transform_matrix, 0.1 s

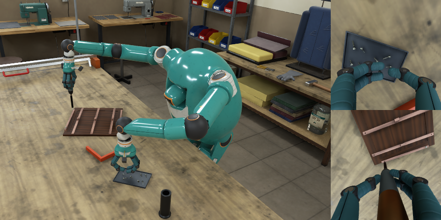R 524 -512 179, 4 2 -100, 71 70 4, 19, tips 0 -18 144, 12 16 145, -12 20 145. L 505 164 31, -1 0 -100, 85 -53 0, 7, tips 0 13 129, 12 -11 130, -12 -12 130. Base. Camera 950 1110 890, -49 -73 -47, -84 54 5
right matrix: -0.705 0.708 0.040 0.524 0.709 0.704 0.023 -0.512 -0.012 0.044 -0.999 0.179; gripper: 0.019; thumb: 0.000 -0.018 0.144; index: 0.012 0.016 0.145; middle: -0.012 0.020 0.145
left matrix: 0.528 0.849 -0.006 0.505 0.849 -0.528 -0.004 0.164 -0.006 -0.003 -1.000 0.031; gripper: 0.007; thumb: 0.000 0.013 0.129; index: 0.012 -0.011 0.130; middle: -0.012 -0.012 0.130
base: 0.000 0.000 0.000

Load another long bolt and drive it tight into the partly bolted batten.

right matrix: -0.705 0.708 0.040 0.523 0.709 0.704 0.023 -0.511 -0.012 0.045 -0.999 0.179; gripper: 0.004; thumb: 0.000 0.009 0.130; index: 0.012 -0.002 0.138; middle: -0.012 -0.005 0.134
left matrix: 0.528 0.849 -0.006 0.505 0.849 -0.528 -0.004 0.164 -0.006 -0.003 -1.000 0.032
